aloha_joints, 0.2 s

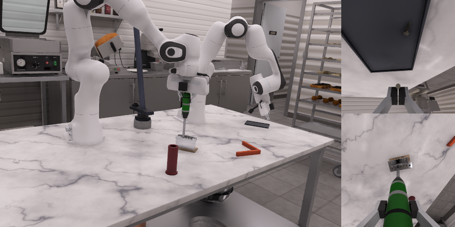R joints 100 -12 -54 141 -13 46 -53, 382 -28 1001, 0 0 -100, 95 31 0, 35. L joints -15 24 -30 140 109 17 58, 346 728 817, 35 20 -91, -41 91 4, 2. Camera 1328 -909 1257, -74 62 -25, 63 77 6
[-0.255, 0.424, -0.517, 2.440, 1.899, 0.289, 1.018, 0.02, 1.739, -0.206, -0.938, 2.465, -0.227, 0.811, -0.919, 0.44]

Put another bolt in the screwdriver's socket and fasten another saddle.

[-0.212, 0.377, -0.517, 2.481, 1.863, 0.267, 0.912, 0.00, 1.745, -0.189, -0.947, 2.475, -0.212, 0.785, -0.930, 0.00]
